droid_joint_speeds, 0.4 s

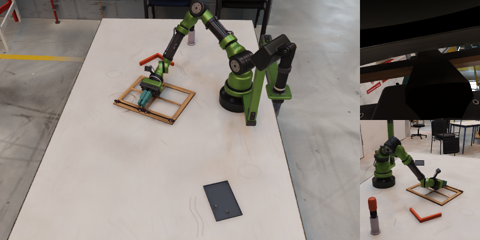R joints 51 60 39 114 56 50 11, 439 77 42, 40 87 -30, -91 42 0, 6. Camera 219 1229 1043, 3 -72 -69, -100 -4 -1

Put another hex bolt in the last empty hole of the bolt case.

[0.00, 0.03, -0.01, -0.01, 0.00, -0.01, -0.02, 1.00]
